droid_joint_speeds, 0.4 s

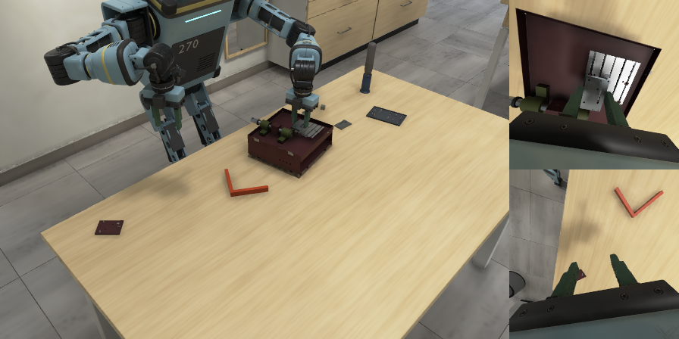R joints 112 71 -81 107 93 -100 97, 444 -402 1046, 0 0 -100, 87 48 0, 58. L joints 91 15 -75 70 -110 92 152, 570 81 890, 0 -1 -100, 99 17 -1, 38. Torso joints 457. Base. Camera 1433 -1020 1768, -55 55 -62, 71 71 0

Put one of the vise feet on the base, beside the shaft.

[0.00, 0.00, 0.00, 0.00, 0.00, 0.00, 0.00, 0.47, -0.04, 0.06, 0.03, 0.07, 0.00, -0.07, 0.00, 0.74, 0.000, 0.000, 0.000, 0.000]
